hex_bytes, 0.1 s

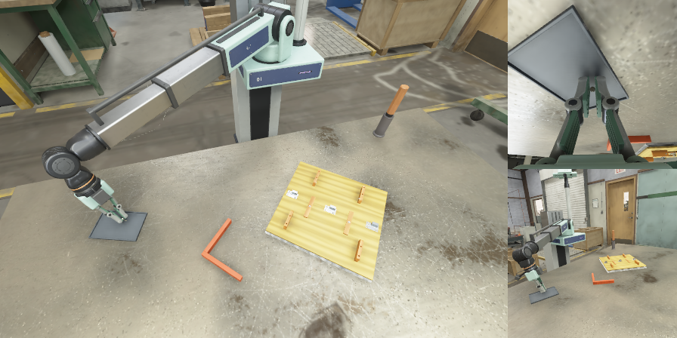R -426 645 342, 26 95 -16, 53 -1 85, 7. Base. Camera 670, -1 77 64, 100 1 0

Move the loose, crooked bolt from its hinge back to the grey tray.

800800800800800800ECE800800800
